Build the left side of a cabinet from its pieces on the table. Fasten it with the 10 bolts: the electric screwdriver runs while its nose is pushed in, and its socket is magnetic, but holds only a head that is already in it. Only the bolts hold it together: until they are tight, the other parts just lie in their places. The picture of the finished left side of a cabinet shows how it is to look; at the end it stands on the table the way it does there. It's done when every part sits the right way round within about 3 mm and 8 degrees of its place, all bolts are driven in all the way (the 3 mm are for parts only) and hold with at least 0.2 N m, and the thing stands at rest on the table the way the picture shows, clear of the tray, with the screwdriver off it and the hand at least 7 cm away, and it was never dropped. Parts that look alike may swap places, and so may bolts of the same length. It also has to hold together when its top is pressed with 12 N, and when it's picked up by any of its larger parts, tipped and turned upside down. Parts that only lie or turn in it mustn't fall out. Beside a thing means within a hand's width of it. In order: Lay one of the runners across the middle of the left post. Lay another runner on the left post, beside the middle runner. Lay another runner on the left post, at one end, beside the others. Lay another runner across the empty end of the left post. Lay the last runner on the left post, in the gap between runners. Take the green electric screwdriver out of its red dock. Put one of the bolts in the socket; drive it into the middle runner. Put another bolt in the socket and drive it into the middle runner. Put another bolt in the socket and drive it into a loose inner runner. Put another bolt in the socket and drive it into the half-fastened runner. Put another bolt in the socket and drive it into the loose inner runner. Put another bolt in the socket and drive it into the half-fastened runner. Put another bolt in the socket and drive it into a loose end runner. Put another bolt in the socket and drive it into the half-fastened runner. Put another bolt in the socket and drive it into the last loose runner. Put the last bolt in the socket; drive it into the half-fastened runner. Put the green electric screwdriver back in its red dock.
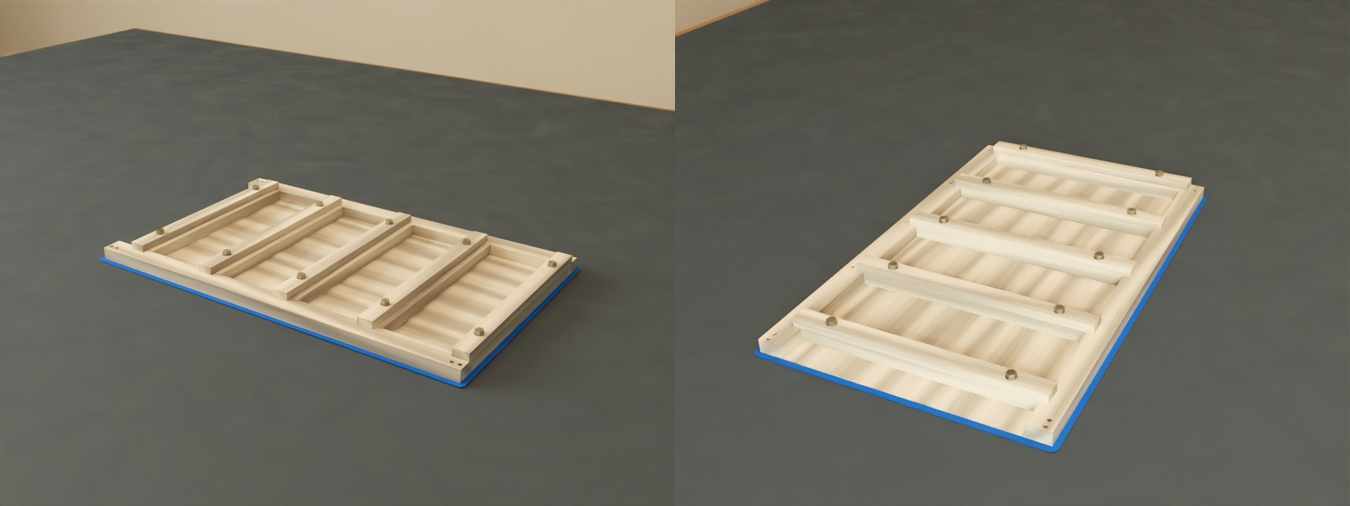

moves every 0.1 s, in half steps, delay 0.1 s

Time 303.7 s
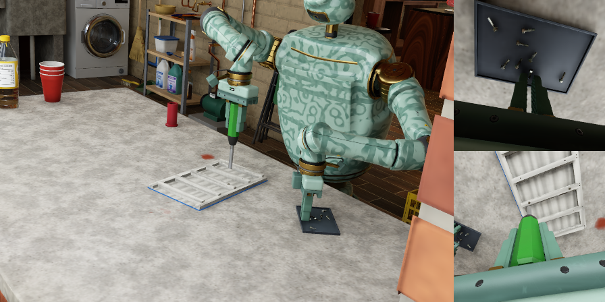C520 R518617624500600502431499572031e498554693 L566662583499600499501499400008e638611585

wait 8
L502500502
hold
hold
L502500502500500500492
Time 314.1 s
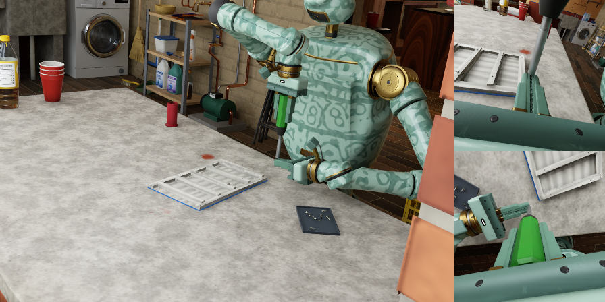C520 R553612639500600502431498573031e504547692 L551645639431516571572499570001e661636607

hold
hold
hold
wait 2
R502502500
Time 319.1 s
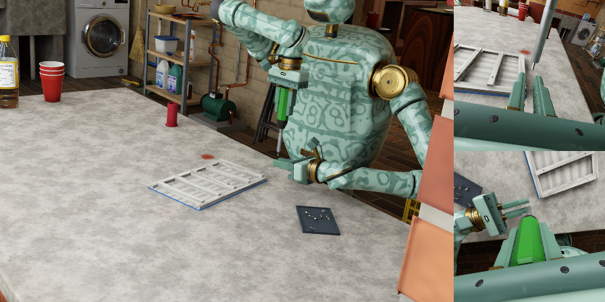C520 R553607639500600502431499573031e504544693 L551645639431516571572499570013e661636607

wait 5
R496496500 L504500496
R484490499500502500500 L515500487
R464492496500508500500 L507504476498498496503
R437500491500512500500 L474508465493494488500
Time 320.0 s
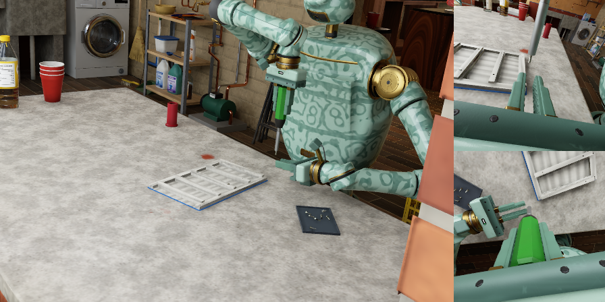C520 R549606639500600502433499574031e503544695 L552645636431517570571499570015e663634606

R417508488500514500500 L442510463487492481494
R407512487500516500500 L420508464485490479500
R405512487498518500500 L412506464485486477500
R405512487498518502500 L408506465483484477500
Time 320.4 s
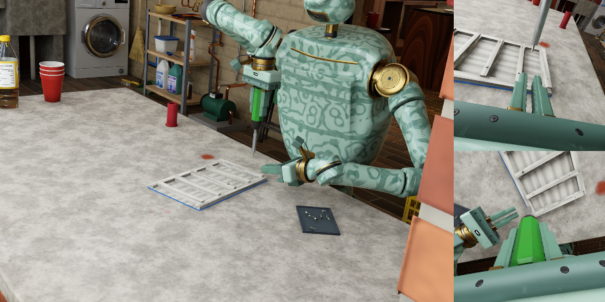C520 R529609635501600502443499582031e496547700 L536647628430535562565495576009e648632599

R403510487500516502500 L408506467483484479500
R405508489500516500500 L410508471483482479500
R405506489500516500500 L412508470483480479491
R405506489500516502500 L412508466483480481500
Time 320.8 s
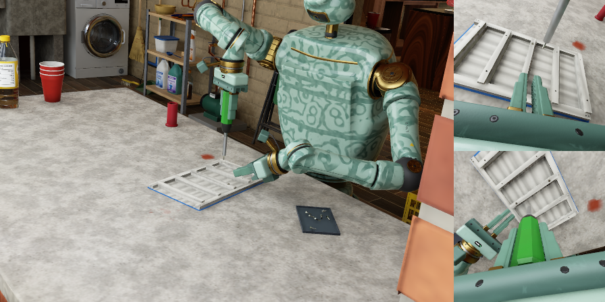C520 R507611632501600502453499589031e492551703 L516649620430553548554495584000e627628594

R407508489498518502500 L420510464483482483500
R409514489498518502500 L432516469485484487500
R421522490500514502500 L451520481489488491500
R446534493500510502500 L475520489494492494500
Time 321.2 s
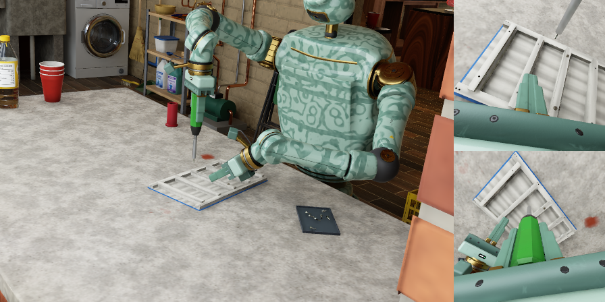C520 R487615630501600502465499594031e490556702 L501653614432564535544498590000e611623595

R468538494498506500500 L494518496
R488532499 L500508502
R500520502
R502506500500500502500
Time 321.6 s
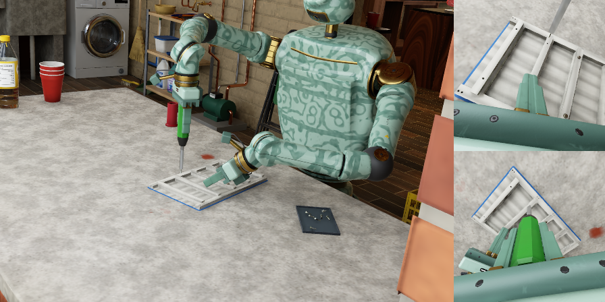C520 R482623629501600501468499595031e489561701 L500655613432566533543498590000e610624596

hold
hold
hold
hold
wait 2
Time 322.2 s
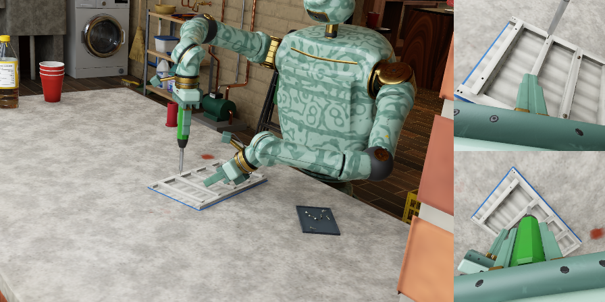C520 R483623629501600501468499595031e489561700 L500655613432566533543498590000e610624596

hold
hold
hold
hold
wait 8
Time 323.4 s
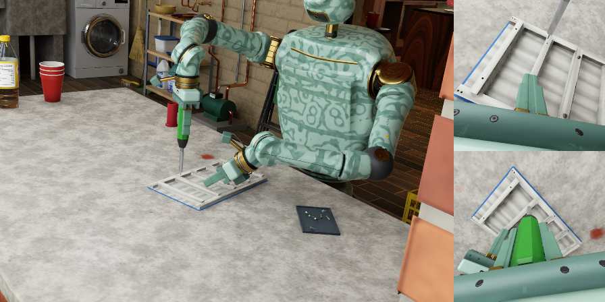C520 R483623629501600501468499595031e489561700 L500655613432566533543498590000e610624596

hold
hold
hold
R502500504 L500500502
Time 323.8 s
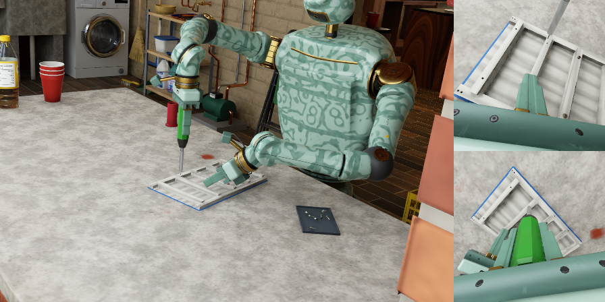C520 R483623629501600501468499595031e489561700 L500655613432566533543498590000e610624596

R504504504 L500506504
R506506504 L500510504
R506506502 L500510502
R504502502 L500506502
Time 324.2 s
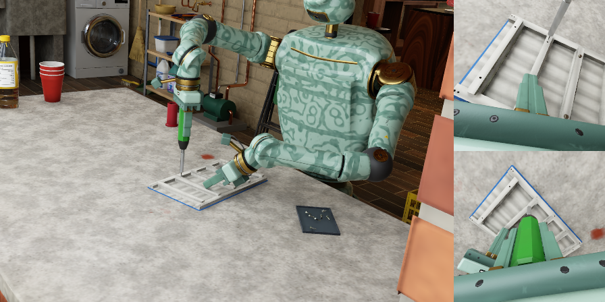C520 R483625629501600501468499595031e488561701 L500657614432565533543498590000e610625597

hold
L502502500
hold
hold
hold
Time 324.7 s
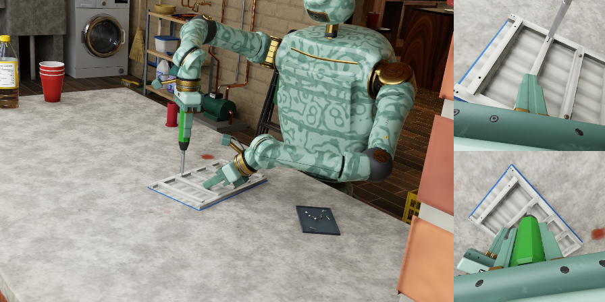C520 R484625629501600501468499595031e488561701 L500657614432565533543499590000e610625597

hold
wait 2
R500500500
R500504500
R500508502
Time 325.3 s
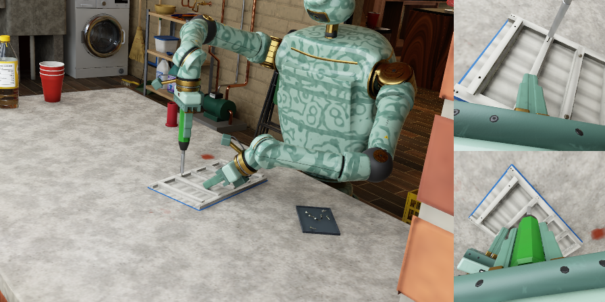C520 R483626629501600501468499595031e488562701 L500657614432565533543499590000e610625597

R500508502
R500508500
R502508500
R502508500500500500500
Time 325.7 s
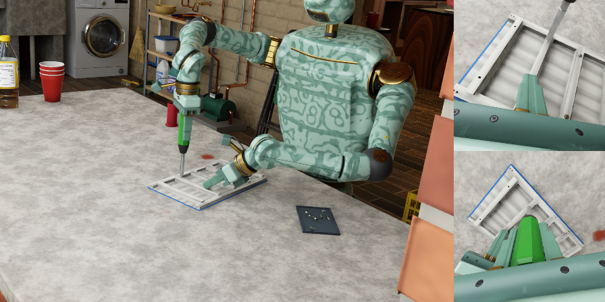C520 R483628629501600502468499595031e488563701 L500657614432565533543499590000e610625597

R500510500
R500508500
hold
R500508500
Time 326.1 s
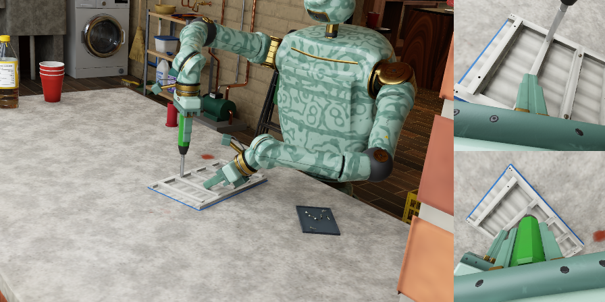C520 R483629629501600502468498595031e488563700 L500657614432565533543499590000e610625597

hold
R500508500
hold
R500508500
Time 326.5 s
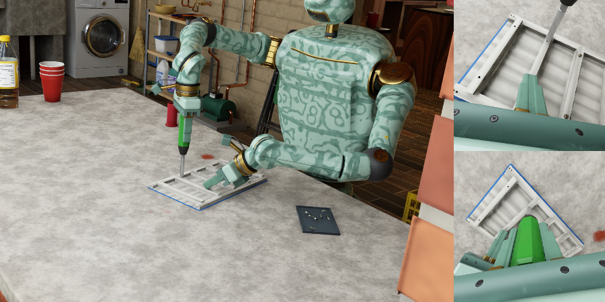C520 R483629629501600502468498595031e488563700 L500657614432565533543499590000e610625597

hold
R500510500
hold
hold
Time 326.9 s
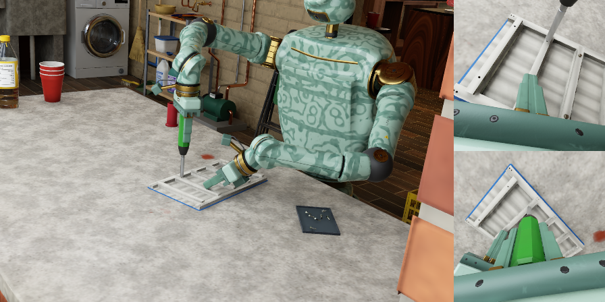C520 R483629629501600502468498595031e488564700 L500657614432565533543499590000e610625597

hold
hold
hold
hold
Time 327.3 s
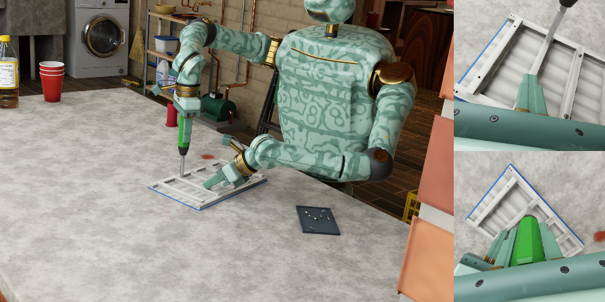C520 R483629629501600502468498595031e488564700 L500657614432565533543499590000e610625597

hold
hold
hold
hold
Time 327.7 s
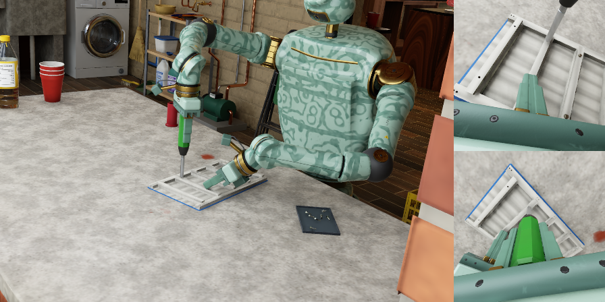C520 R483629629501600502468498595031e488564700 L500657614432565533543499590000e610625597

hold
hold
R500508500
hold
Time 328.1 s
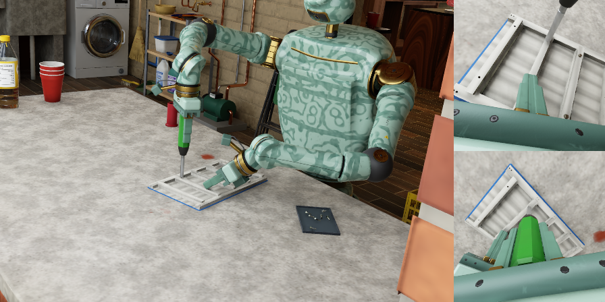C520 R483629629501600502468498595031e488564700 L500657614432565533543499590000e610625597

R500510500
hold
hold
hold
